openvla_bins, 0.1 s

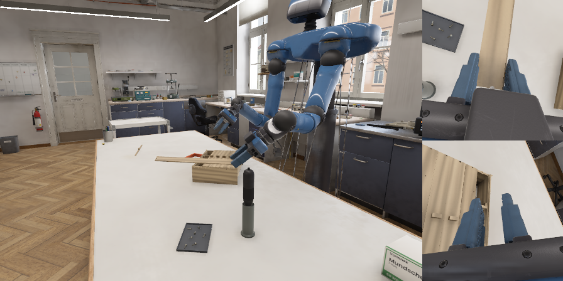R 41 -62 1363, -51 69 -51, -74 -66 -16, 26. L 87 73 900, -74 63 25, 1 -37 93, 36. Base. Camera 501, -2 -97 -23

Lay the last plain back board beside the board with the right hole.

126 125 111 117 114 120 70 131 122 145 151 129 140 0 128 128 128
